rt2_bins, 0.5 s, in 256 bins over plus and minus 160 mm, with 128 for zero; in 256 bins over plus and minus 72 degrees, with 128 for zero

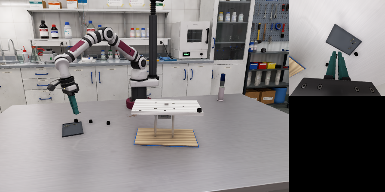R 305 -353 98, -5 15 -99, -80 -60 -5, 6. Camera 1274 -168 449, -95 15 -28, 16 99 -1

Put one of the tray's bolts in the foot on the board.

0 156 188 197 140 112 159 255
